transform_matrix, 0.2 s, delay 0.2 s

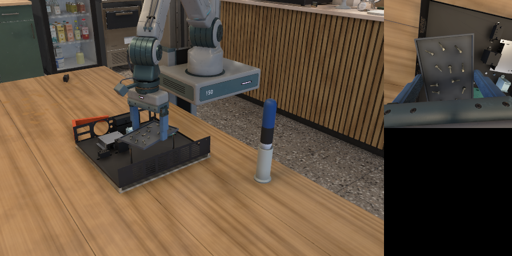R 365 -447 873, 0 -1 -100, -96 -29 0, 96. Base. Camera 1140 -877 1304, -72 54 -43, 60 80 0
matrix: 0.294 -0.956 0.002 0.365 -0.956 -0.294 -0.007 -0.447 0.007 0.000 -1.000 0.873; gripper: 0.096
base: 0.000 0.000 0.000

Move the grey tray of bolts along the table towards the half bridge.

matrix: 0.286 -0.958 0.002 0.354 -0.958 -0.286 -0.007 -0.445 0.007 0.000 -1.000 0.875; gripper: 0.086
base: 0.000 0.000 -0.001
